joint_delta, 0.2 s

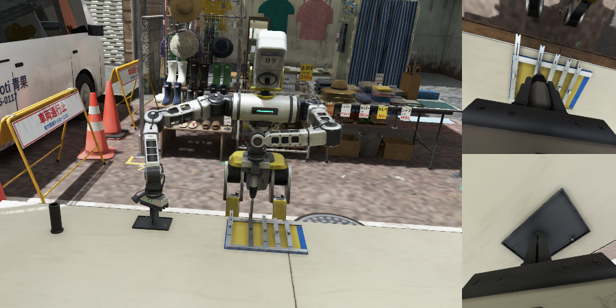R joints 66 66 -97 79 -95 60 45, 418 -440 775, -2 0 -100, -50 -87 1, 2. L joints 86 8 -95 99 -95 85 -91, 363 -42 929, -1 0 -100, 3 100 0, 30. Torso joints 435. Base. Camera 1835 -142 1608, -94 0 -34, -2 100 5

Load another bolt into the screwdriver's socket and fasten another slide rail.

R500500500500500500500498 L498500499502498499502470
